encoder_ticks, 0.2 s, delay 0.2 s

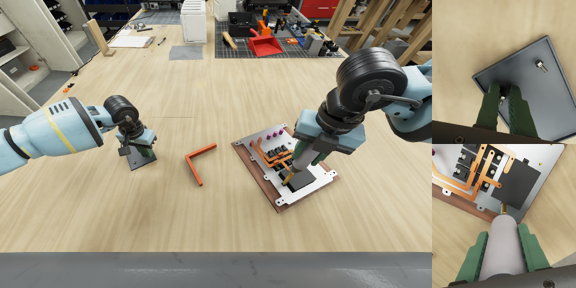R joints 119 54 -85 124 -86 95 95, 419 -224 184, 0 0 -100, -42 -91 0, 36. L joints 100 44 -86 90 -103 81 -145, 545 263 16, 0 0 -100, 19 98 0, 13. Torso joints 388. Base. Head 0 52. Camera 196 0 523, 61 0 -79, 0 -100 0
3406,2658,1083,3458,1071,3125,3132,36,3184,2548,1071,3068,872,2971,401,13,388,0,0,2048,2048,2641

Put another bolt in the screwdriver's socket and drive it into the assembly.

3408,2658,1084,3457,1074,3126,3132,20,3183,2550,1072,3070,872,2971,405,7,388,0,0,2048,2047,2641
